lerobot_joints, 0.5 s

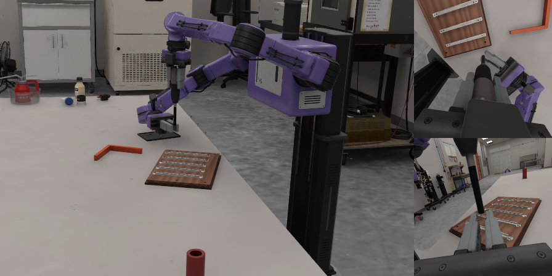R joints 42 51 114 87 1 -79 95, 457 -96 93, -17 99 0, 99 17 0, 14. L joints 112 3 85 78 77 110 -106, 455 -85 257, 0 0 -100, 57 -82 0, 32. Torso joints 688. Base. Camera 1130 1771 667, -38 -88 -29, -92 39 4
{"right_j1.pos": 41.7, "right_j2.pos": 51.3, "right_j3.pos": 114.4, "right_j4.pos": 87.5, "right_j5.pos": 1.2, "right_j6.pos": -78.9, "right_j7.pos": 95.0, "right_grip.pos": 15, "left_j1.pos": 112.4, "left_j2.pos": 2.7, "left_j3.pos": 84.5, "left_j4.pos": 78.4, "left_j5.pos": 77.1, "left_j6.pos": 110.4, "left_j7.pos": -106.2, "left_grip.pos": 34, "t1.pos": 688.0, "forward.pos": 0.0, "left.pos": 0.0, "turn_left.pos": 0.0}

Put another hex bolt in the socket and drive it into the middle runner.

{"right_j1.pos": 41.3, "right_j2.pos": 51.8, "right_j3.pos": 115.1, "right_j4.pos": 86.6, "right_j5.pos": 1.9, "right_j6.pos": -80.9, "right_j7.pos": 95.6, "right_grip.pos": 11, "left_j1.pos": 112.9, "left_j2.pos": 4.2, "left_j3.pos": 84.7, "left_j4.pos": 80.0, "left_j5.pos": 77.2, "left_j6.pos": 110.7, "left_j7.pos": -106.2, "left_grip.pos": 23, "t1.pos": 687.8, "forward.pos": 0.0, "left.pos": 0.0, "turn_left.pos": 0.0}
